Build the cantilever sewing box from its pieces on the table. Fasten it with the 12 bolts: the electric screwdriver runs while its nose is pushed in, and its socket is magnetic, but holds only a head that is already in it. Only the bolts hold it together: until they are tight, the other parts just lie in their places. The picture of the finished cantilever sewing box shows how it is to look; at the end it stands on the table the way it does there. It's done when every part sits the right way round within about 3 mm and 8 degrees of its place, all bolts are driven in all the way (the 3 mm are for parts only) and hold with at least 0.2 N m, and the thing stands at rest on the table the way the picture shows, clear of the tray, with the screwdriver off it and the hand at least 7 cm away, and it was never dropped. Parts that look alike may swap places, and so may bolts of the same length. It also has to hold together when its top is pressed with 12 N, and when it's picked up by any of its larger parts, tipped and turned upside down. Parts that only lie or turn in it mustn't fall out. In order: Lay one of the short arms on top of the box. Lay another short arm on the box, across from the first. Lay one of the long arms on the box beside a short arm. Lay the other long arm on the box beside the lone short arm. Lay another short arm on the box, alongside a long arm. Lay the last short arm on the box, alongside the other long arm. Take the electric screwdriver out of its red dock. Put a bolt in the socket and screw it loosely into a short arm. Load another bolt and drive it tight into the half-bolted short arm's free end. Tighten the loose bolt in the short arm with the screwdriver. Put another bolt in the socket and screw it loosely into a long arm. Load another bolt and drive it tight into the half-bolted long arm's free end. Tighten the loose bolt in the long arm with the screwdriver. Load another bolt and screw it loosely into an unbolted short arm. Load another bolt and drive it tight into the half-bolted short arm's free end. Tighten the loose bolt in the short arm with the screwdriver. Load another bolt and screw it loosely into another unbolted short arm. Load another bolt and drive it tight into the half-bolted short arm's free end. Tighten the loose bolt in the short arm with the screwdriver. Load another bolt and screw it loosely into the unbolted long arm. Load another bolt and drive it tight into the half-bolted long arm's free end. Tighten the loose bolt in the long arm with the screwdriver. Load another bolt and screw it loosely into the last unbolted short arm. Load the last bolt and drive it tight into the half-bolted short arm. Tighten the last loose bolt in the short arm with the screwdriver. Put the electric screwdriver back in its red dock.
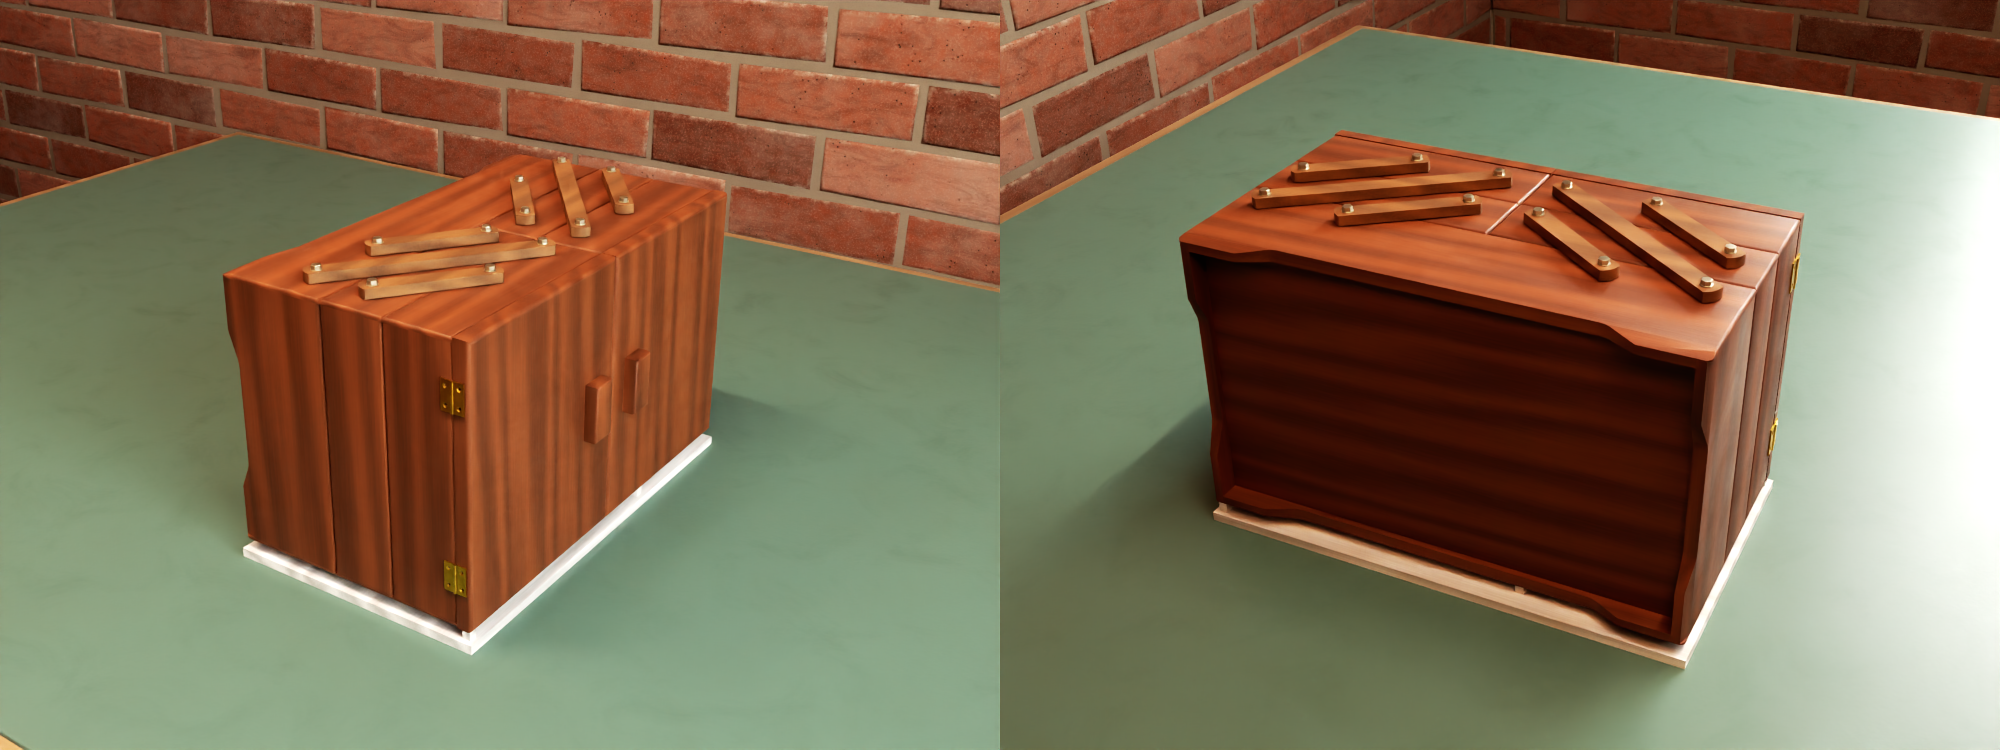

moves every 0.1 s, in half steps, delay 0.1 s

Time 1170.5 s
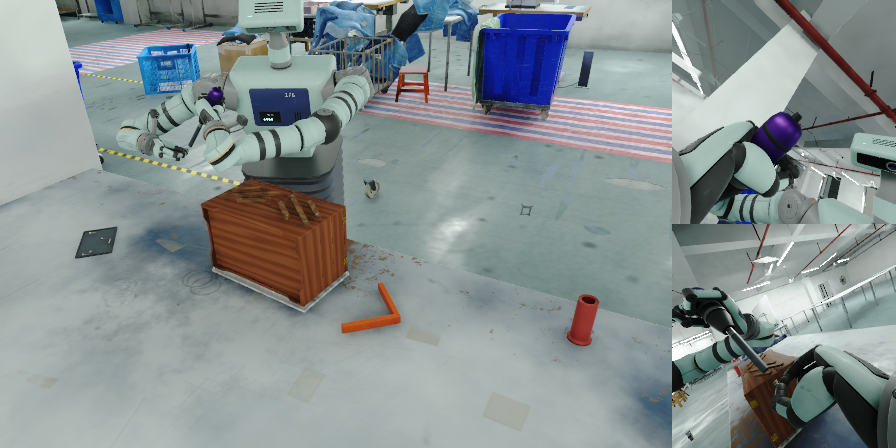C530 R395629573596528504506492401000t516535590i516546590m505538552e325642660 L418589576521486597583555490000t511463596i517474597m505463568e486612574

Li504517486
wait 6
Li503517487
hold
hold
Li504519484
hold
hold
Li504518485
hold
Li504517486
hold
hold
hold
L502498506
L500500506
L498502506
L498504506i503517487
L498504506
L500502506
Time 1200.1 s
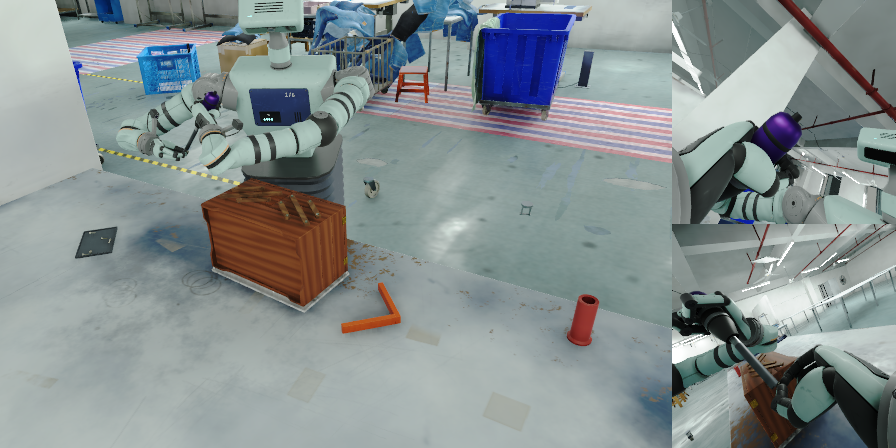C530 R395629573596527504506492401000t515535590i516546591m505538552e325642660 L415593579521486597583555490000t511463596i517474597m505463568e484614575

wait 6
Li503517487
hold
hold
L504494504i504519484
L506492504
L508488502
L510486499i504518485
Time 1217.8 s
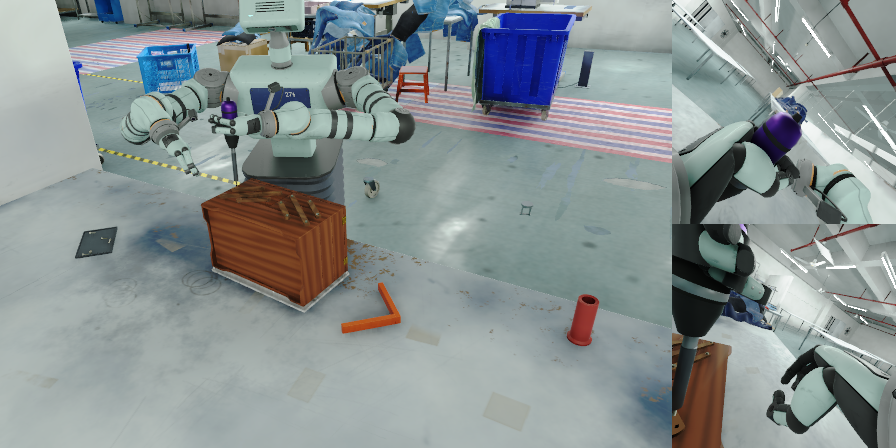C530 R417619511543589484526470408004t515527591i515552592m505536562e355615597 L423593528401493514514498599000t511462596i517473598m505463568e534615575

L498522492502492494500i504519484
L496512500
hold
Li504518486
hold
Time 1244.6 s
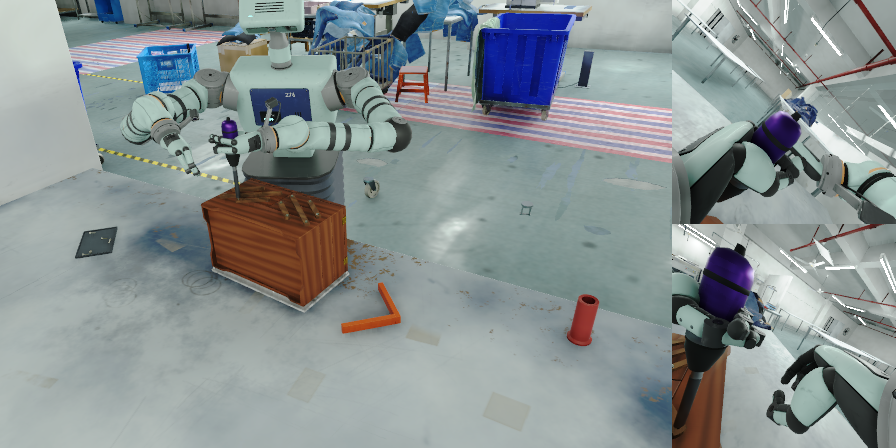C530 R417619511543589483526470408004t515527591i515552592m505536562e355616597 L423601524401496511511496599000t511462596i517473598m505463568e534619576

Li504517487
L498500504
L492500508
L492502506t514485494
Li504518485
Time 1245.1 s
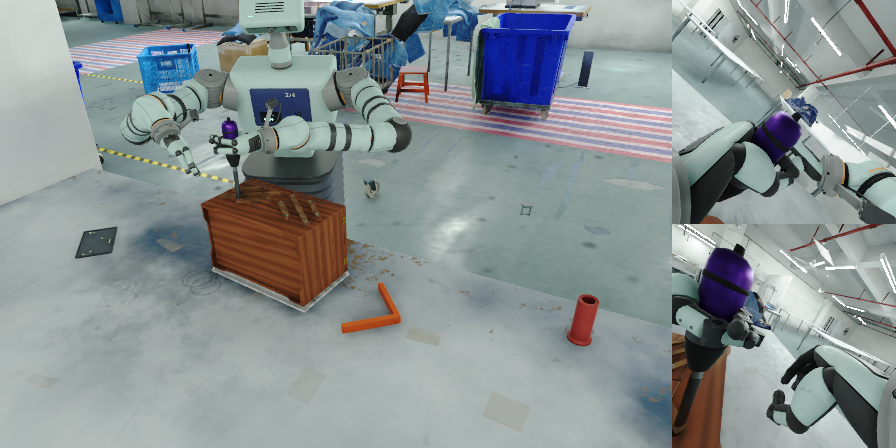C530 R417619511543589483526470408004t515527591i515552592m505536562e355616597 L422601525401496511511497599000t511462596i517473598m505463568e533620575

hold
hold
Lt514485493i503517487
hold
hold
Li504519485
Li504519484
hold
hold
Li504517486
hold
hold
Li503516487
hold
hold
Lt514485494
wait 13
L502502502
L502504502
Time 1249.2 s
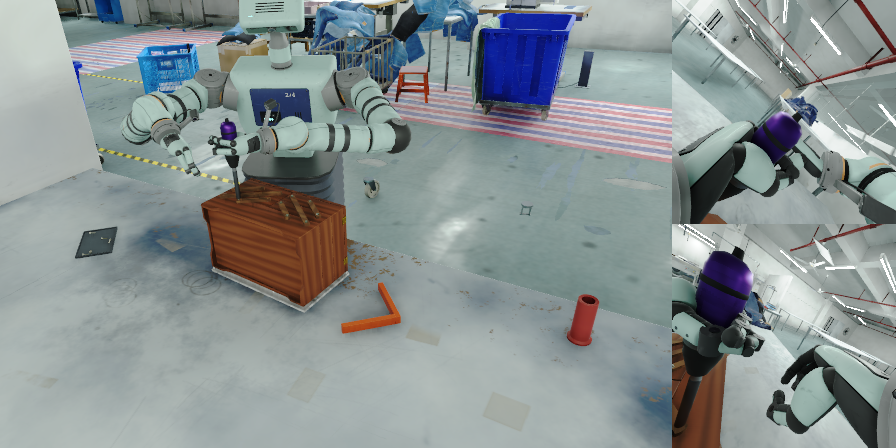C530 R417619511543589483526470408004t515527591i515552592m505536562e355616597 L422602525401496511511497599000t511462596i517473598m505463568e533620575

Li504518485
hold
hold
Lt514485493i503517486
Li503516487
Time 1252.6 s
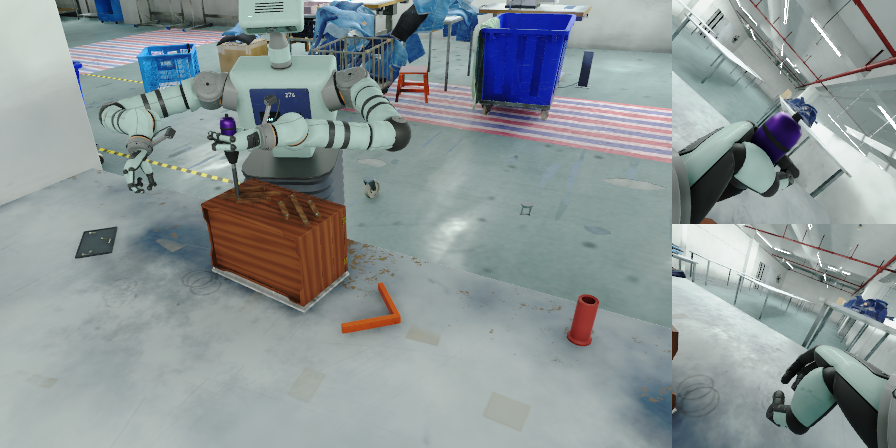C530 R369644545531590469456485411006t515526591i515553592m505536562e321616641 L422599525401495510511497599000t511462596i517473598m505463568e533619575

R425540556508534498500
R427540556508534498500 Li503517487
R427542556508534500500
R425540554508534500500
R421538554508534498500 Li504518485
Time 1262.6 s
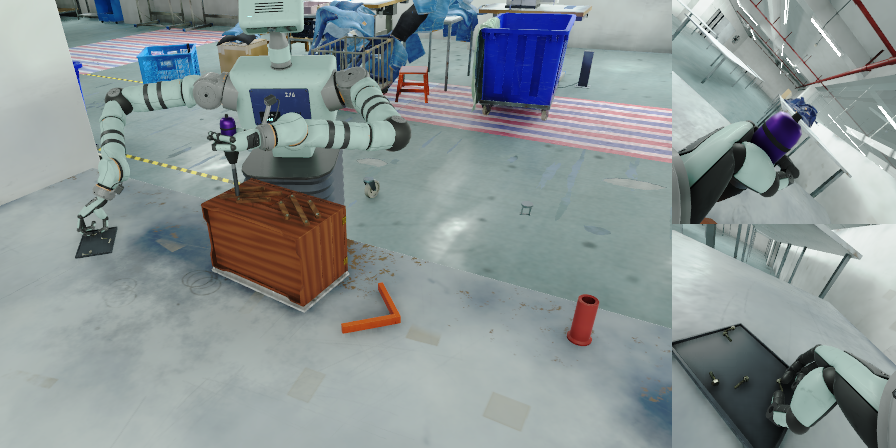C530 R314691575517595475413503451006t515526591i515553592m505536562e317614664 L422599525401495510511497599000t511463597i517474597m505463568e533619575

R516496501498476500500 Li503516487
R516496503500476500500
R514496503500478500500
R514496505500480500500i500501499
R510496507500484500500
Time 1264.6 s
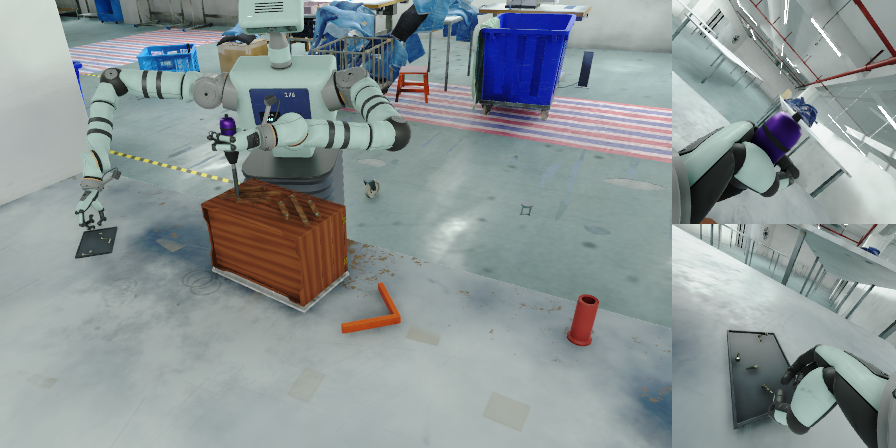C530 R314686579531594484448503415004t514528590i515551591m505536562e318598664 L422599525401495510511497599000t511463596i517473598m505463568e533619575

hold
hold
hold
hold
hold
hold
Li503516488
hold
hold
Lt514485494i504518485
hold
hold
Li503517487
hold
hold
Li504518485
hold
hold
hold
Li503516487
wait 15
Re499520510
R504496502e497532520 Le498494498
Re497540524
Re498550530
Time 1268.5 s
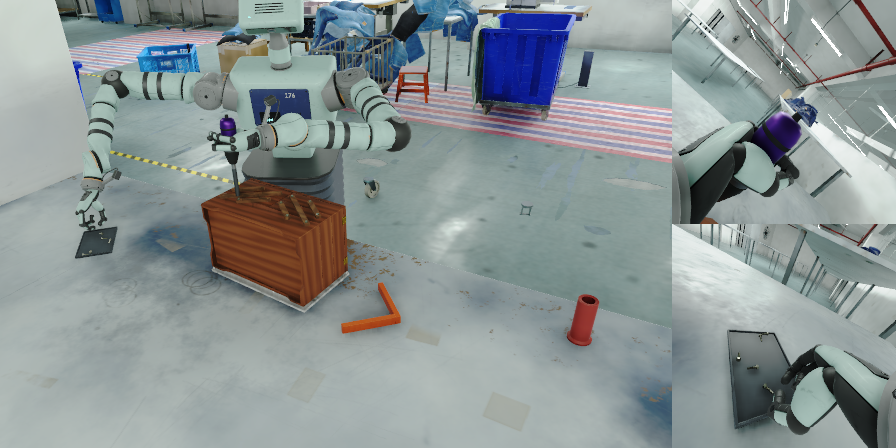C530 R315686579531594484448503415004t514528590i515551591m505536562e317603667 L422599525401495510511496599000t511463596i517474597m505463568e533618576

Re500566534
Re504578534
Re510584534 Le498494498
Re520594531
Re527606523
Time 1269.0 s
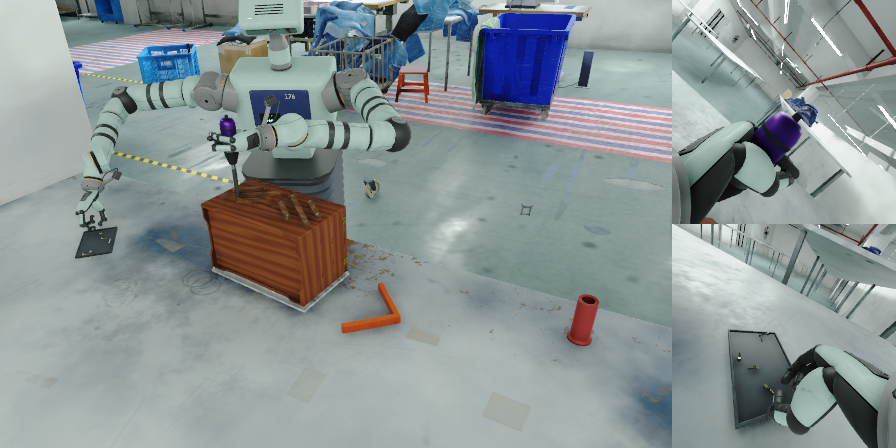C530 R315686578531594484448503415004t514528590i515551591m505536562e320624677 L422599524401495510511497599000t511463596i517474597m505463568e533618575

Re531600512
Re520560501 Li503516488
Lt514484493
R502496502
Lt514485493i504518485
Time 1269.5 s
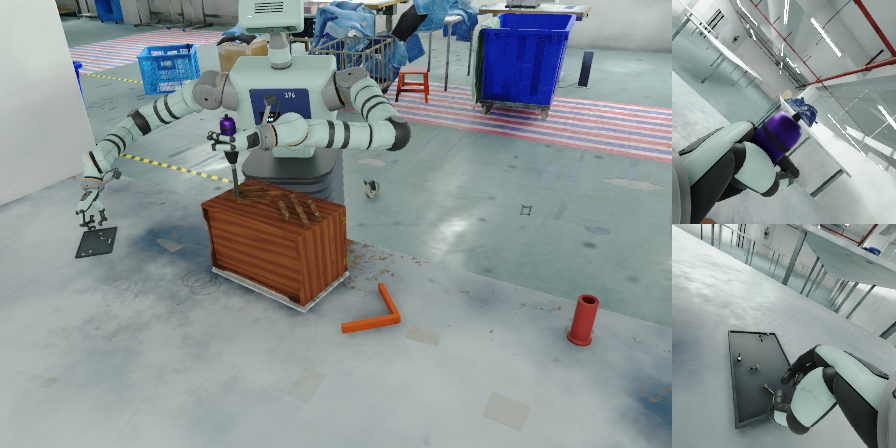C530 R315686579531594484448503415004t514528590i515551591m505536562e324637680 L422599525401495510511496599000t511462596i517473598m505463568e533619575

hold
hold
Li503517487
hold
hold
Lt514485494i504519485
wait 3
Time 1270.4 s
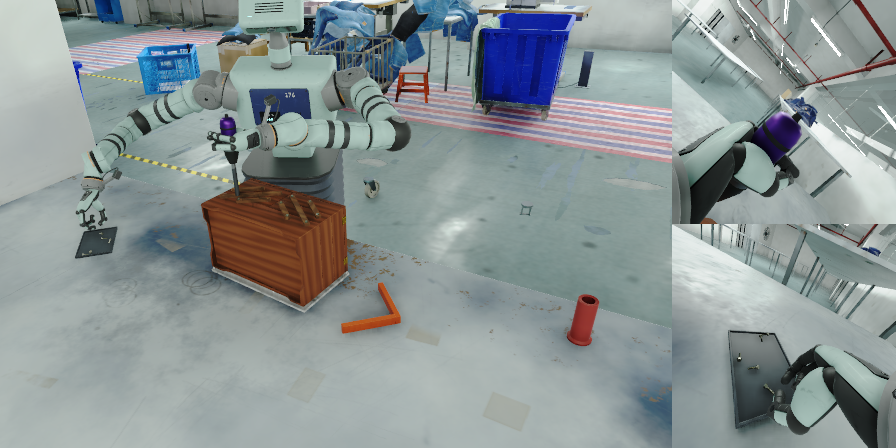C530 R315686579531594484448503415004t514528590i515551591m505536562e324637680 L422599525401495510511497599000t511463596i517474597m505463568e533619575

hold
hold
hold
hold
hold
hold
hold
hold
hold
Li504517486
hold
hold
hold
hold
Li503516487
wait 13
R506502498500504500500
R512508493500510500500
R512510493500510500500
R510512493498508502500
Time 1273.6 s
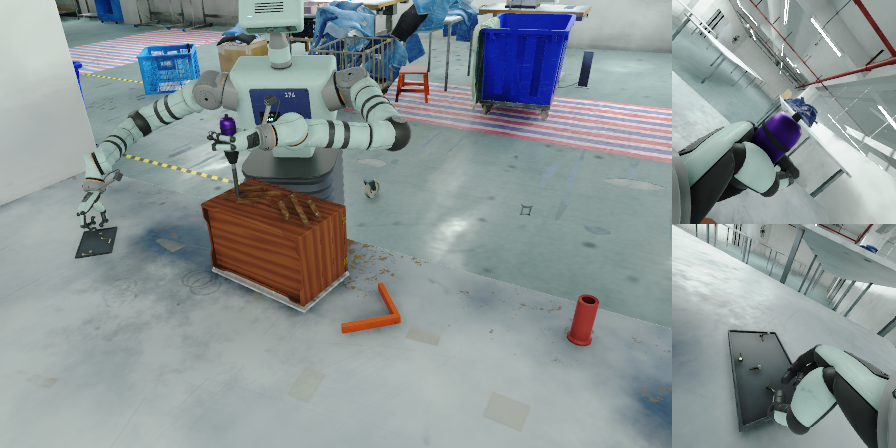C530 R316688578530594483444503417004t514528590i515551591m505536562e325639679 L422599525401495510511497599000t511463596i517474597m505463568e533619575

R508512498
R504508502
R500506504500500500500
R502508504
Rt500500501
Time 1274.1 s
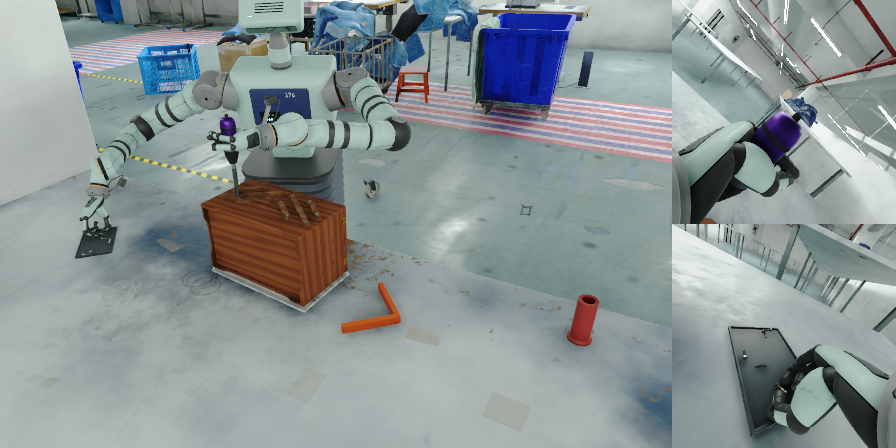C530 R317691577529594481442502419003t515528590i515551591m505536562e326642678 L422599525401495510511497599000t511463596i517474597m505463568e533619575

Rt500501501i500499501
R500506502t500503500i500498500
Rt500506498i501495498m500500498
Rt500509496i501492496m500500497
hold
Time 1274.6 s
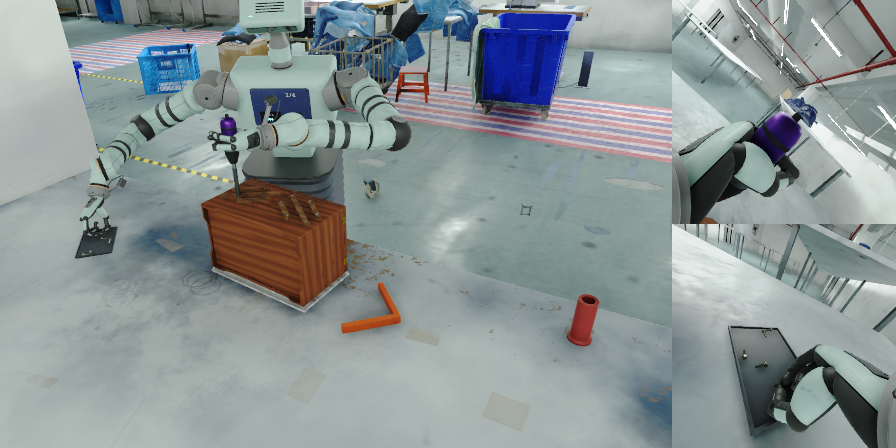C530 R317692577529594481442502419000t516532588i516548590m505536561e326642678 L422599525401495510511497599000t511463596i517474597m505463568e533619575

Ri501496499m500500497 Li503516488
Rt500505499m500500497
Ri501496499
Ri500495499m500500497 Li504518485
R502502502t500505498
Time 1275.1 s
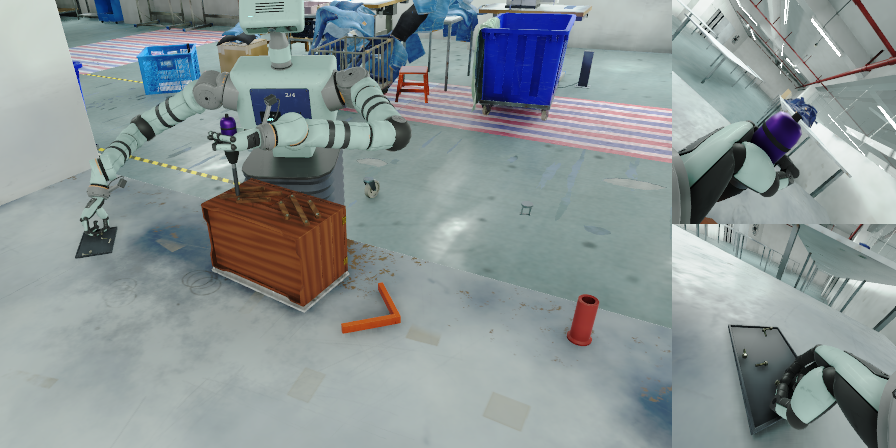C530 R317692577529594481442502419000t516535588i516546589m505536557e326642678 L422599525401495510511497599000t511462596i517473598m505463568e533619575

Rm500500497
Rt500506498i501495498 Li503517487
Rm500501498
hold
Li504518485
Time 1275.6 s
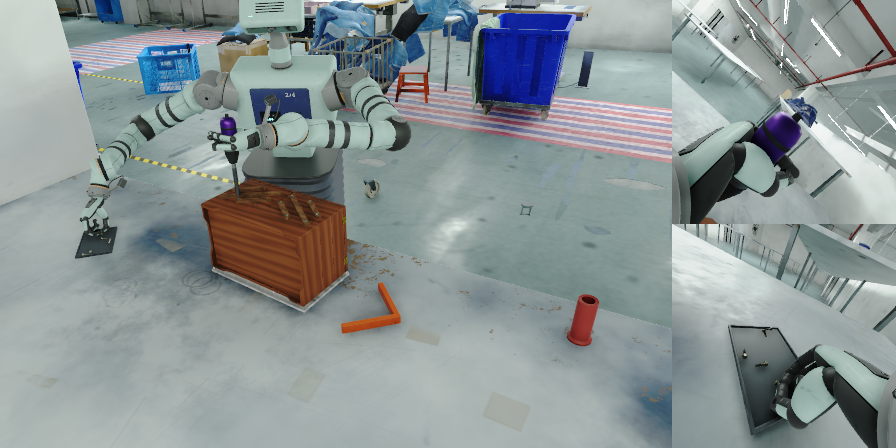C530 R317692577529594481442502419000t515535588i516546590m506537553e326642678 L422599525401495510511497599000t511462596i517473598m505463568e533619575

hold
R502502502t501508496i502492496m500501500
R502498502 Lt514485493i503517486
R502492502t501509495i500491495 Li503516487
R502488502
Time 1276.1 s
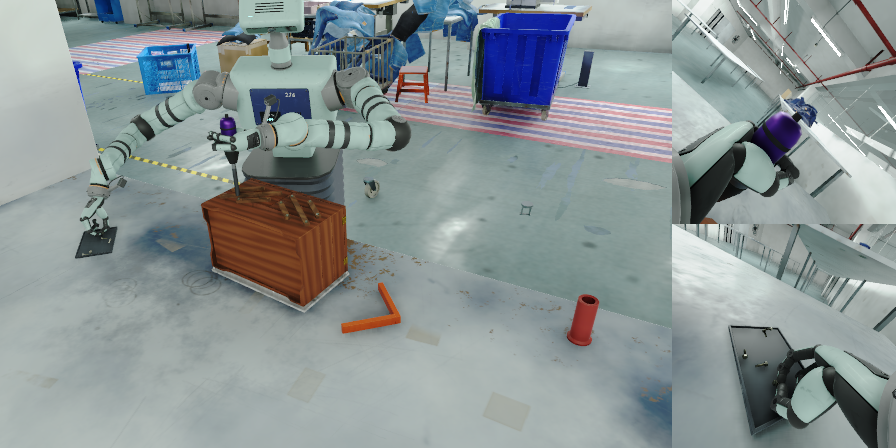C530 R317691577529594482442502419000t514535589i522545590m506538553e326642678 L422599525401495510511496599000t511462596i517474597m505463568e533619575

R502484502t503510495i496491495
R502482502i497491494
R502486502t504511494i498490494
R502492502
hold
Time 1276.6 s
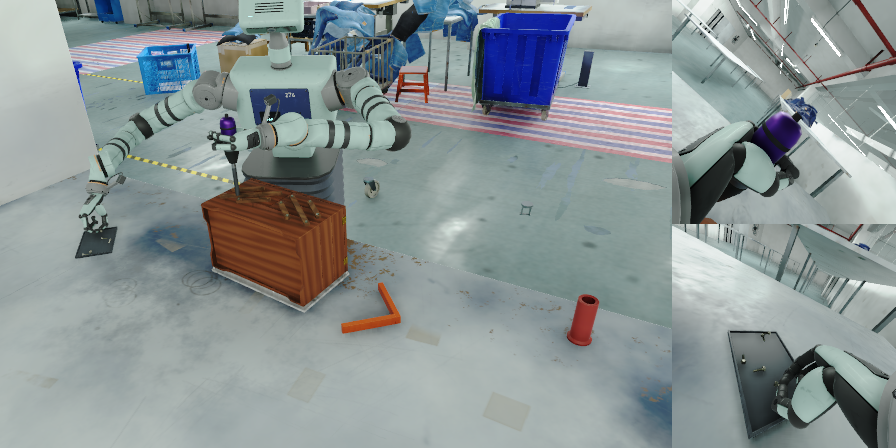C530 R317689577529594481442502419000t514535590i517546591m506538553e325640678 L422599525401495510511497599000t511463596i517474597m505463568e533619575

hold
Rt503511493
hold
R502500502
R502504502
R500506502
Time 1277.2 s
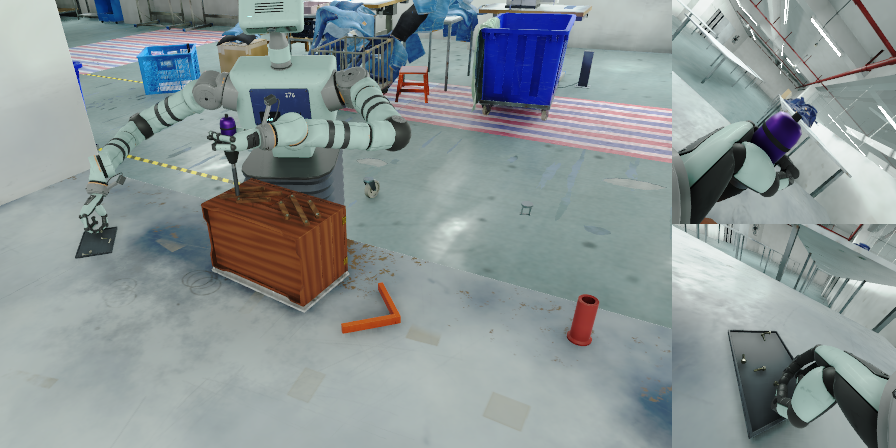C530 R317690577529594482442502419000t515535590i517546591m506538553e325641678 L422599525401495510511497599000t511463596i517474597m505463568e533619575

R500504502
R502500502
hold
hold
hold
Rt503508495i501492495
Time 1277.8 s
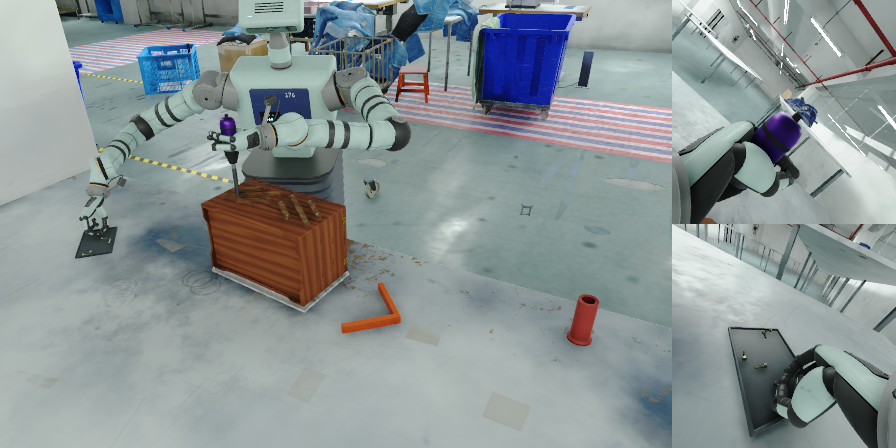C530 R317691577529594481442502419000t515535590i517546591m506538553e325641678 L422599525401495510511497599000t511463596i517474597m505463568e533619575

Rt501502499i500498499
Rt500499500i500501500
Rt499498500i498502500
Rt499491502i498507501m500499504
Rt499491501m500498506
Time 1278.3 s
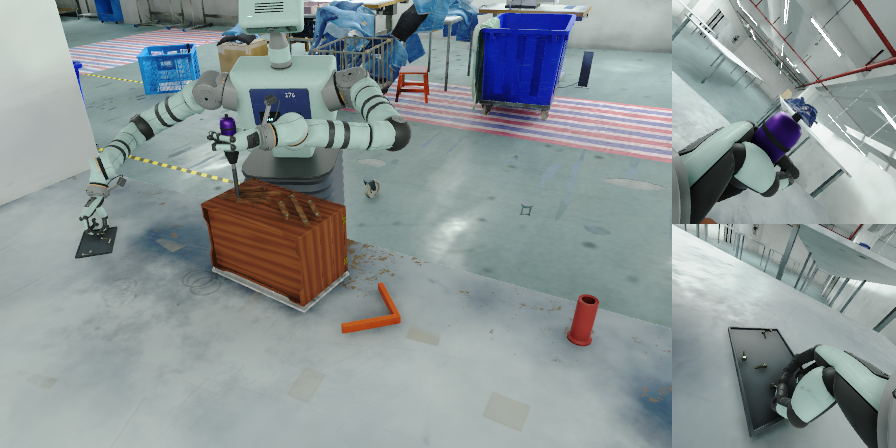C530 R317691577529594481442502419000t515534590i517548591m506538554e325641678 L422599525401495510511497599000t511463596i517474597m505463568e533619575

Ri498505500m500498506
Rm500500505
Rm500500504
Li503516488
hold
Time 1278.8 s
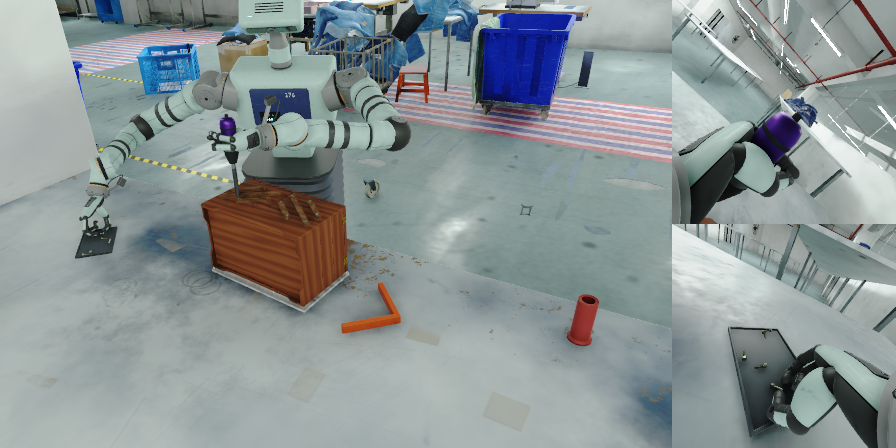C530 R317691577529594481442502419006t514526590i515552591m506536562e325641678 L422599525401495510511497599000t511462596i517473598m505463568e533619575

hold
Li504518486
Li504518485
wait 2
Li503517487
hold
R502490502
R500484504 Li504519485
R494480508 Li504519484
R489478513
R489480511
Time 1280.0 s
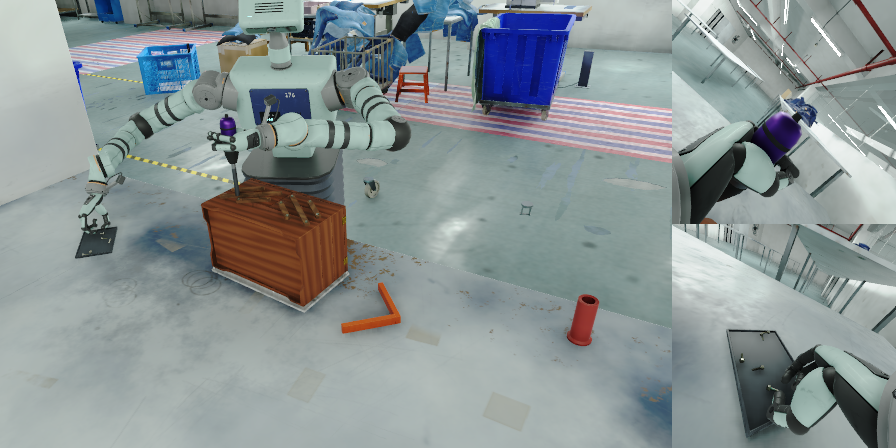C530 R316688578529594481442502419006t514526590i515553591m506536562e324639679 L422599525401495510511497599000t511462596i517473598m505463568e533619575

R492484508 Li504517486
R496490506
hold
Li503516487
hold
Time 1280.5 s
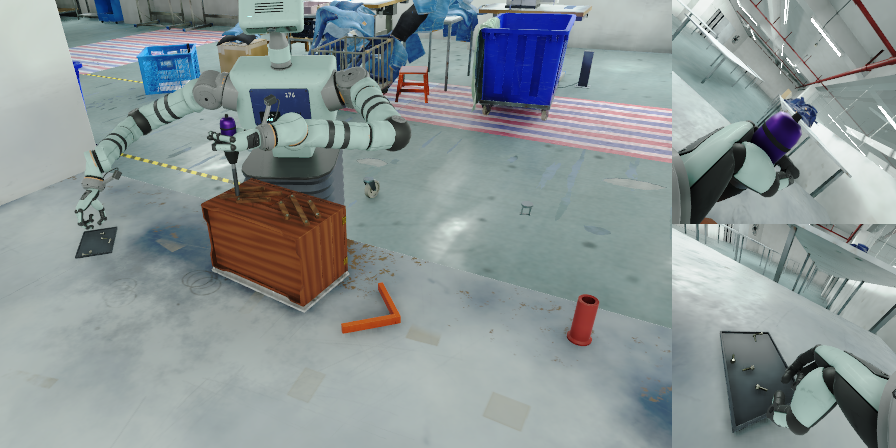C530 R314686579529594482442502419006t514526590i515553591m506536562e324637680 L422599525401495510511497599000t511462596i517473598m505463568e533619575

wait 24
Li503516488
hold
hold
Lt514485494i504518485
hold
hold
Li503517487
hold
Rt501501500i500499500
R504494496500504500500t501503499i500498499 Li504518485
R505492488500510500500t501506498i501495498m500500498
R507488478500518500500t501509496i501492496m500500497
R508484470500526500500t501508497i501493497
R512482463500530500500t499496502i499503502m500500502 Li503517487
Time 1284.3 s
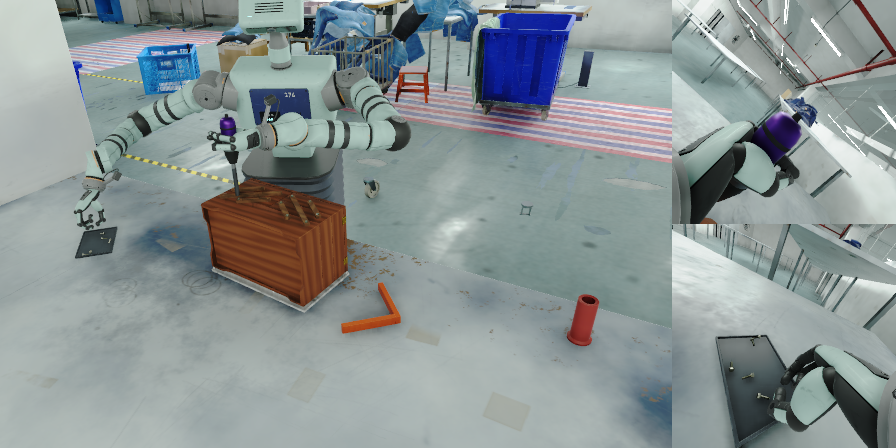C530 R315685575528594479434503425000t515533588i516547589m506536560e324639675 L422599525401495510511497599000t511463596i517474597m505463568e533619575

R514484459500532500500m500500502
R514484457500534500500
R514486457500534502500m500501501 Li504519485
R514492455500532502500 Li504519484
R514498455498532500500
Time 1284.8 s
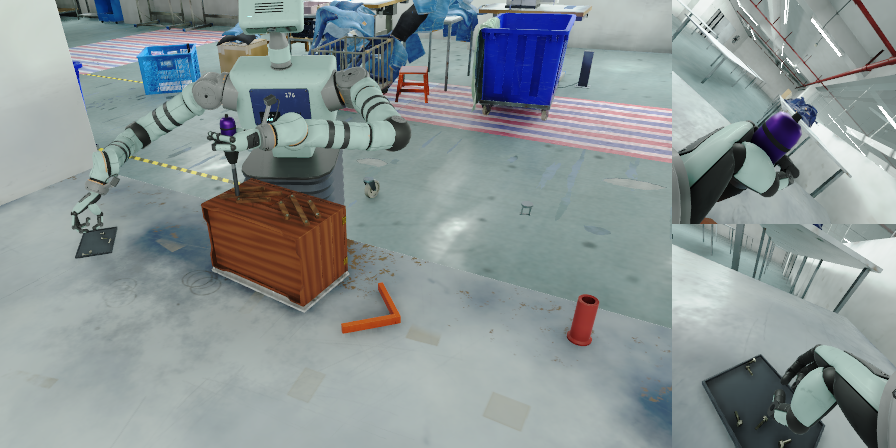C530 R318682562519594472414503449004t514528590i515551591m506536562e327646660 L422599525401495510511497599000t511462596i517473598m505463568e533619575

R512506463498530500500
R511514473500524502500 Li504517486
R505514486500516502500
R504510496500508502500
R502504502
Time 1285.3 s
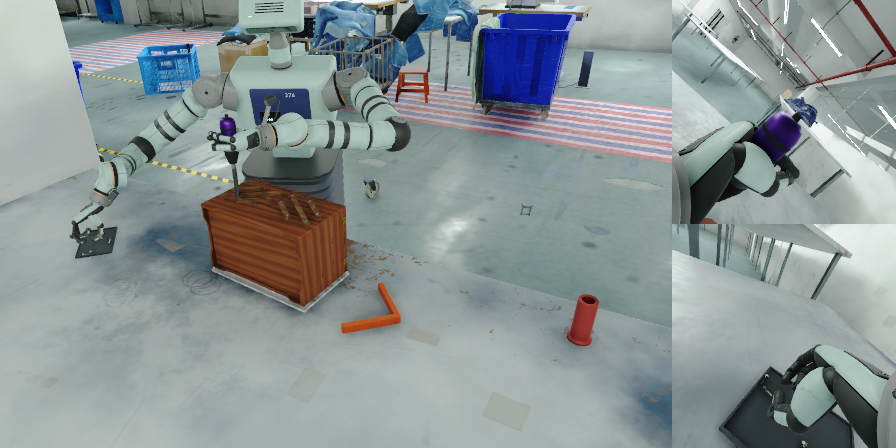C530 R319686554513594468405502470004t514527591i515551591m506537562e332652650 L422599525401495510511496599000t511463596i517474597m505463568e533619575

hold
R502498502 Li503516487
hold
hold
hold
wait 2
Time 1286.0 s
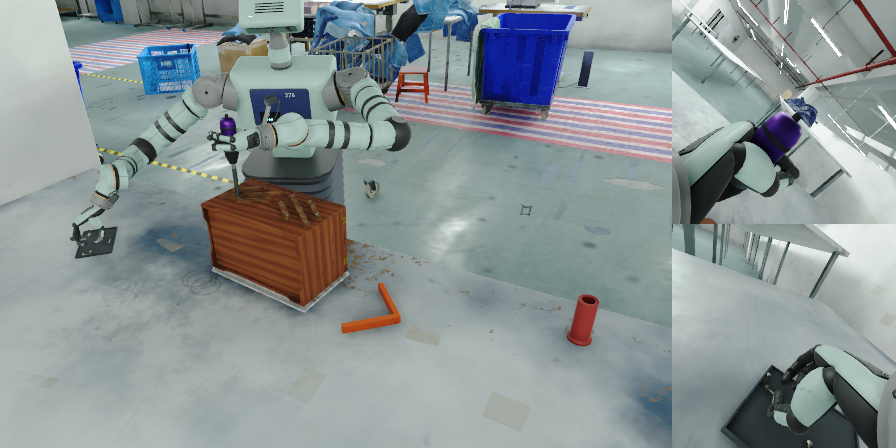C530 R320686554512594468405502470004t514527591i515551591m506537562e333652650 L422599525401495510511497599000t511463596i517473597m505463568e533619575

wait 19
Li503516488
hold
hold
Li504518485
hold
hold
Li503517487
hold
hold
R502496502498502500500 Li504518485
R504500496498504500500
R503506490500506500500
R503512490500506500500 Li503517486
R506514492500506500500 Li503516487
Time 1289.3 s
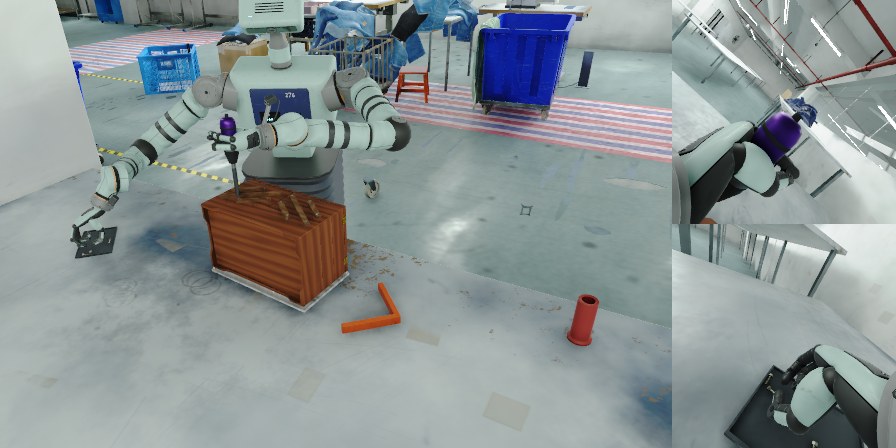C530 R320688552511594467404502473004t514527591i515551591m506537562e334654648 L422599525401495510511497599000t511463596i517474597m505463568e533619575

R504510498
R502508502
R502508502
R502508502
hold
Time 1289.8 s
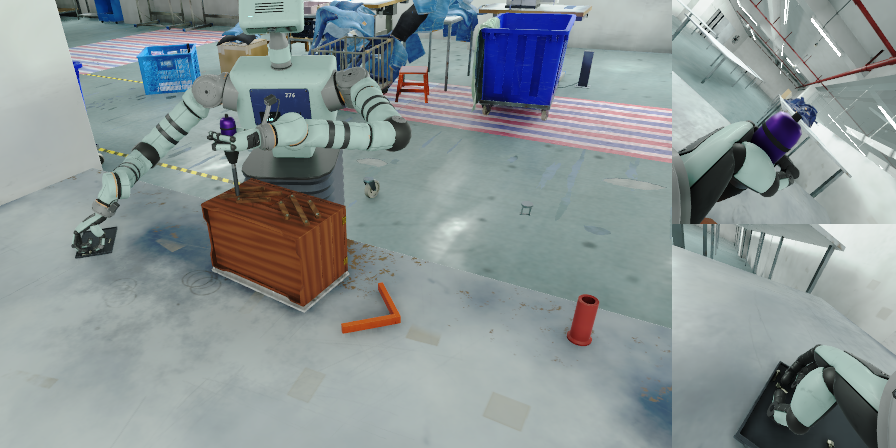C530 R320691551510594467403502475004t515528590i515551591m506537562e336655647 L422599525401495510511497599000t511463596i517474597m505463568e533619575

Rt500500501
Rt500502500i500499500
Rt500505499i500496499m500500498
Rt500508497i501493497m500500497
Rt500508497i501493497
R500504502t500506498i501495498m500500497
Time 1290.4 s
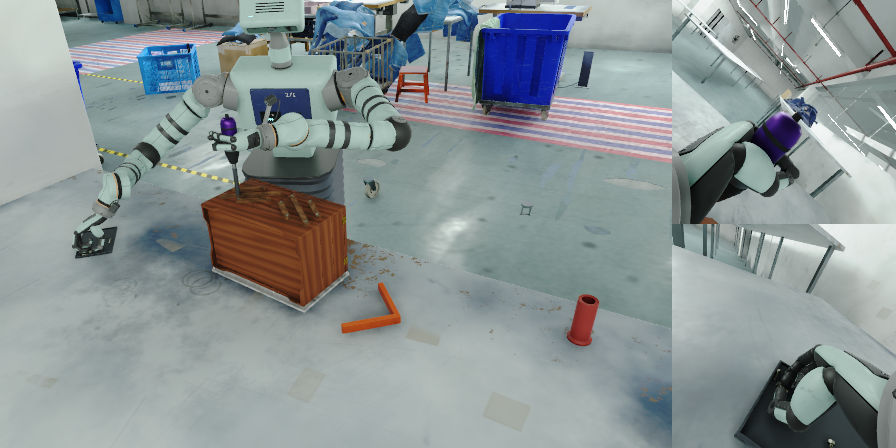C530 R320692551510594467403502475000t515533588i516547589m506537560e336655647 L422599525401495510511497599000t511463596i517474597m505463568e533619575

Rm500500497
Rt500504499i500496499
Rt500505499m500500497
Ri501495499
Rm500500498
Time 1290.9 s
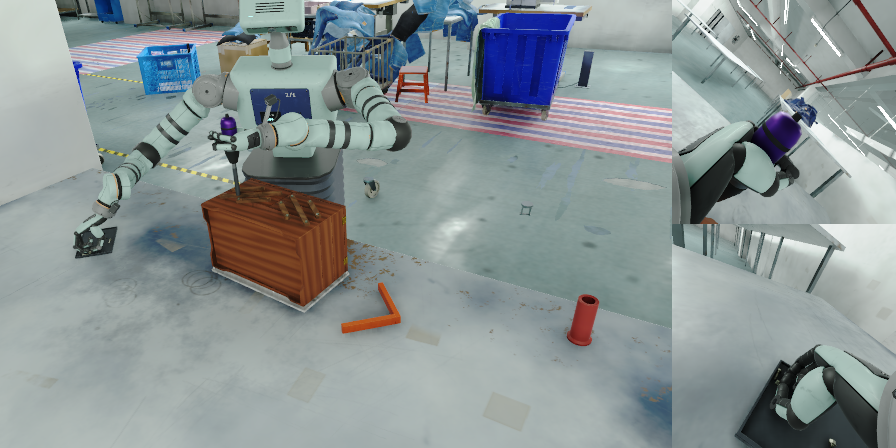C530 R320692551510594467403502475000t515535588i516546589m506537556e336655647 L422599525401495510511497599000t511463596i517474597m505463568e533619575

Rt500506498i501494498m500500498
Rm500500498
Rm500501498
hold
hold
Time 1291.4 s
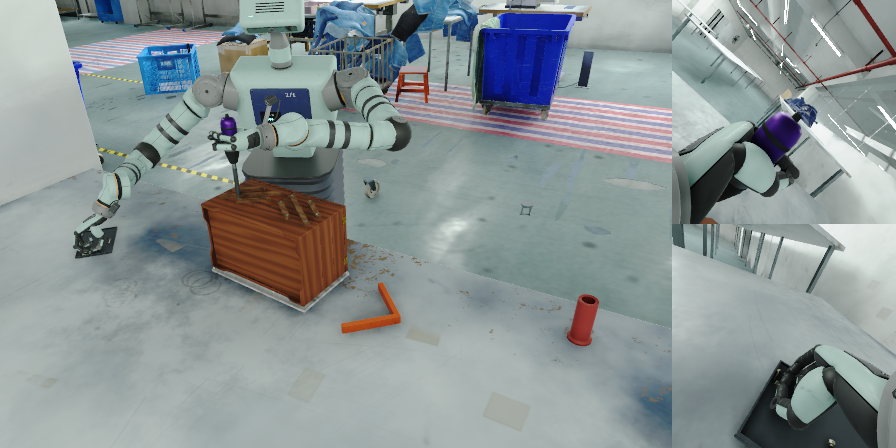C530 R320692551510594467403502475000t515535588i516546590m506538553e336655647 L422599525401495510511497599000t511463596i517474597m505463568e533619575

Rt501507497i501493497
R500500502t501509496i502492496
R500496502
R502492502t501510495i502491495
R502486502 Li503516488
R500484504 Lt514484493
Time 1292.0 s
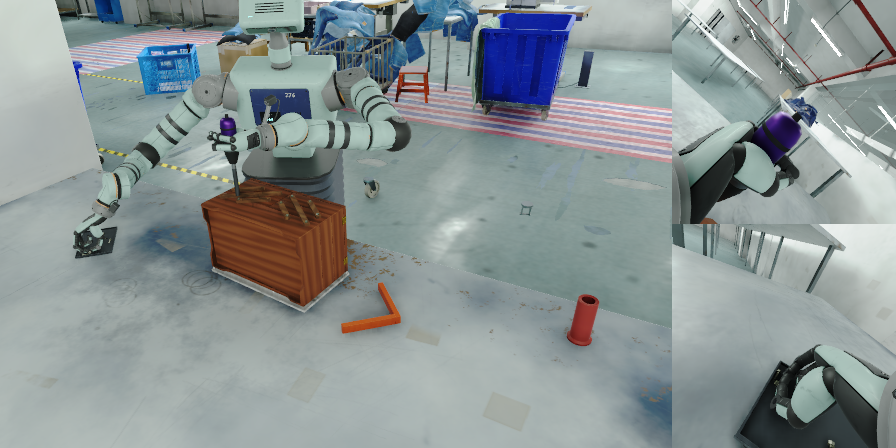C530 R320691551511594467403502475000t515535589i516546591m506538553e335655647 L422599525401495510511496599000t511463596i517474597m505463568e533619575

R500486504
R502490502 Lt514485493i504518485
hold
hold
Li503517487
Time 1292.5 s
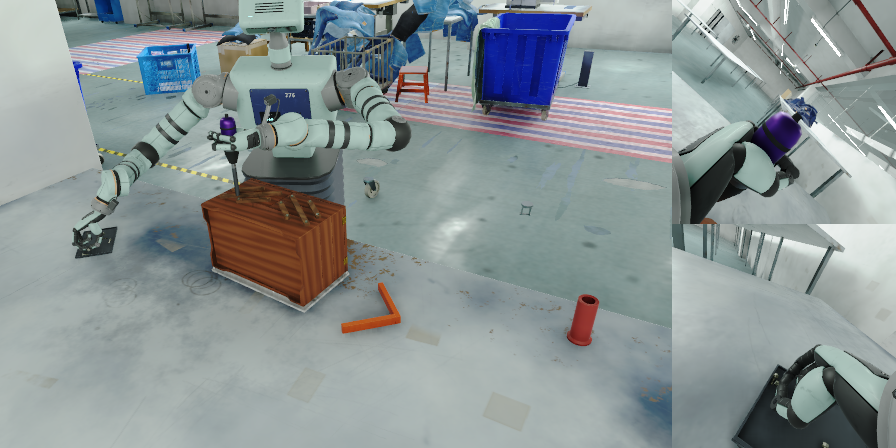C530 R320689551511594467403502475000t515535589i516546591m506538553e335655647 L422599525401495510511497599000t511462596i517473598m505463568e533619575

hold
hold
Lt514485494i504519485
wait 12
Li504517486
hold
hold
hold
Li503517487
hold
hold
Li504519485
Li504519484
hold
hold
Li504518485
Li504517486
hold
hold
hold
Li503517487
hold
hold
Li504519485
Li504519484
hold
hold
Li504518485
Li504517486
R502494502498498500500
R506492504498498498500
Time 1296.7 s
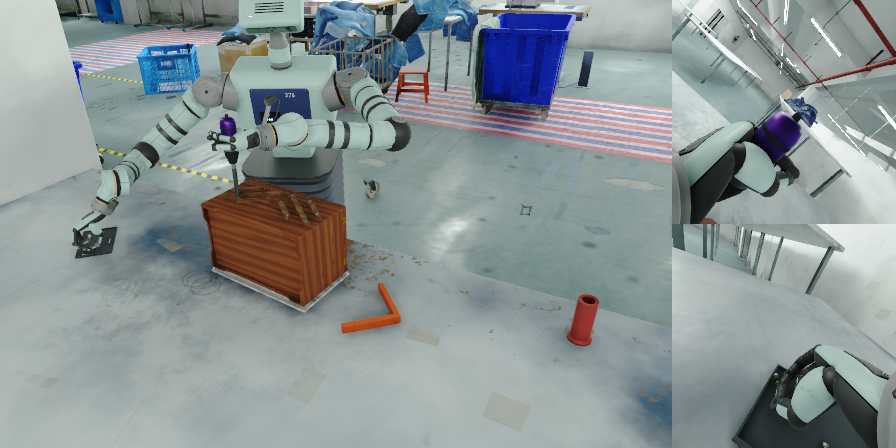C530 R320689551511594467403502475000t515535589i516546591m506538553e335655647 L422599525401495510511497599000t511463596i517474597m505463568e533619575

R510490505498496498500
R512488505498494498500 Li503517487
R512484507498494498500
R512482507498492498500
R514484505498492496500 Li504519485
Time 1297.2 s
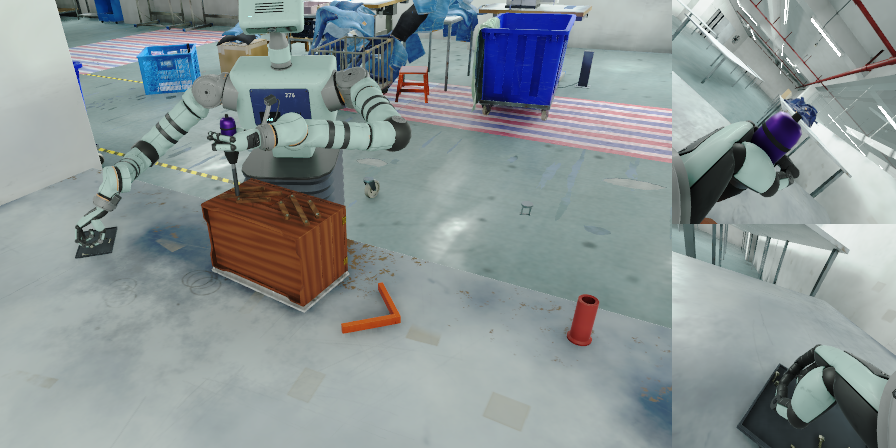C530 R323687552514593466405504469000t515535589i516546591m506538553e334654649 L422599525401495510511497599000t511462596i517473598m505463568e533619575

R514484505498494496500 Li504519484
R514484507496494498500
R516484507496492498500
R516484505498492496500 Li504518485
R516484505498492496500t502509495 Li504517486
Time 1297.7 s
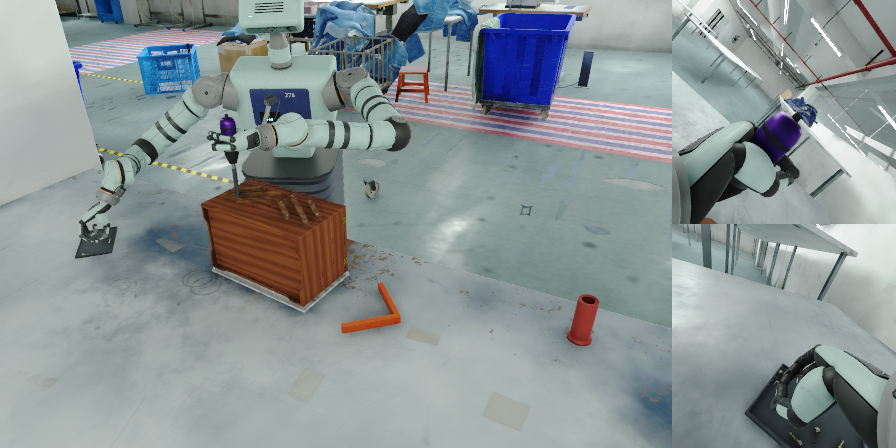C530 R327683553520591465407506463000t515535589i516546591m506538553e333653652 L422599525401495510511497599000t511462597i517474597m505463568e533619575

R514486505498492496500
R514484505496492496500
R516482505496492498500
R516484507498492498500i502491494
R516484507498492496500 Li503517487
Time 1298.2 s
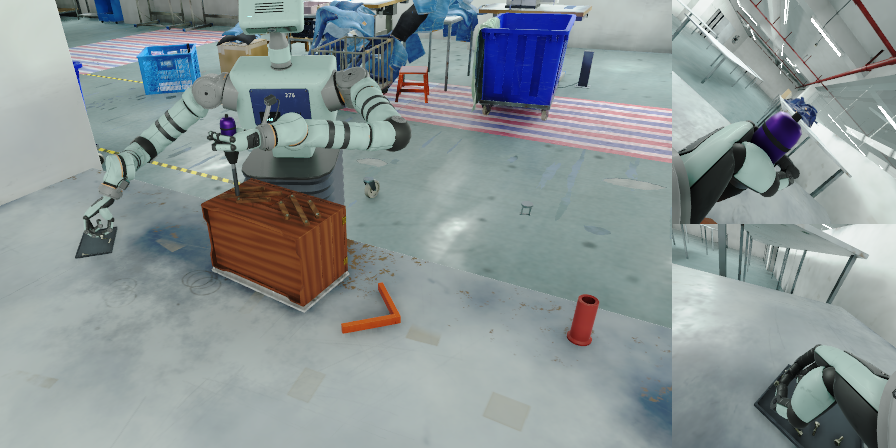C530 R331680554525590464411507456000t515535589i516545591m506538553e332652654 L422599525401495510511497599000t511463596i517474597m505463568e533619575

R516484505496492496500t502509494
R516484505496492496500
R516484505498492496500 Li504519485
R516484505498492498500 Li504519484
R518484507496492498500
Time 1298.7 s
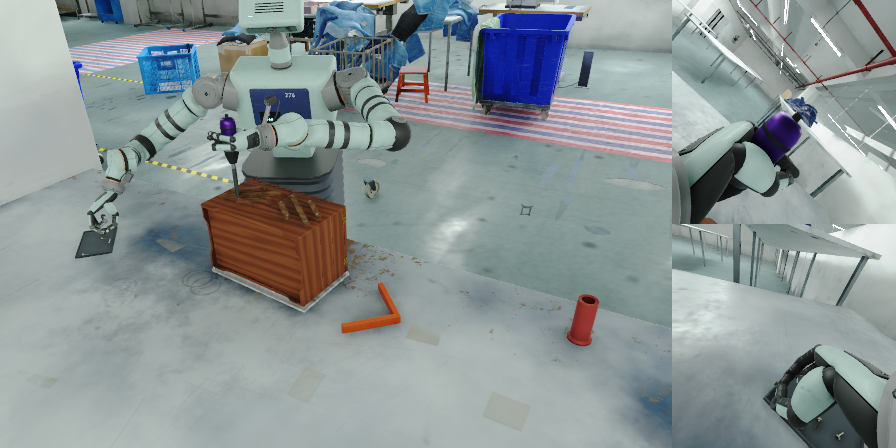C530 R335676555530588463415508449000t515535589i516545591m506538553e331651656 L422599525401495510511497599000t511462596i517473598m505463568e533619575

R519484509496490496500
R516484507498490496500 Li504518485
R516484505498492496500 Li504517486
R518484505496492496500
R518484507496492496500
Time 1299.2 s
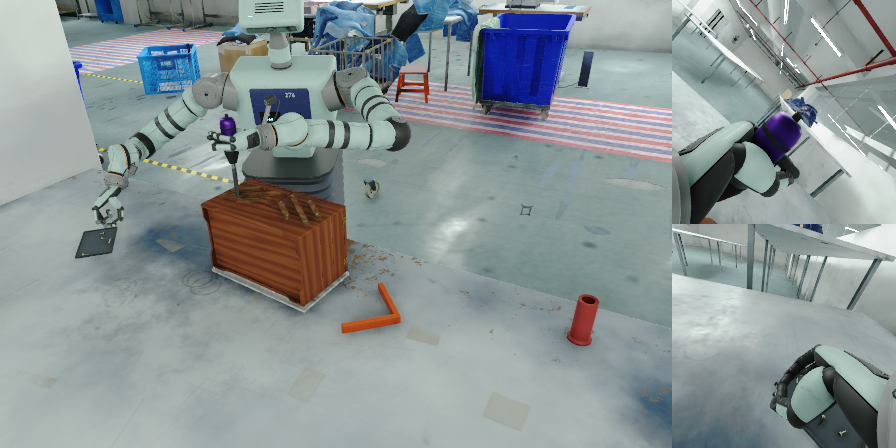C530 R340673557536586463419509442000t515535589i516545591m506538553e330650659 L422599525401495510511497599000t511463596i517474597m505463568e533619575

R516484507498492496500
R516482505498492498500
R516482505496490498500e494490502 Li503517487
R516482507496490496500
R516484507496492496500
